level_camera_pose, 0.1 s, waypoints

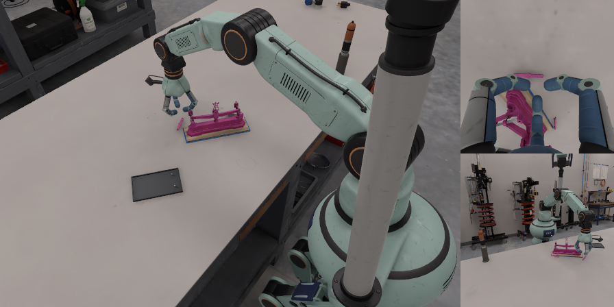R -184 784 953, 0 100 0, 63 0 78, 25, tips 0 -21 133, 18 10 132, -18 10 132. Base. Camera 836, 0 73 69, 100 1 0
R454696488500600500563500578025t500500500i500500500m500500500 B500500500

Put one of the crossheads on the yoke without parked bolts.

R454700488500600501563500578025i500501500
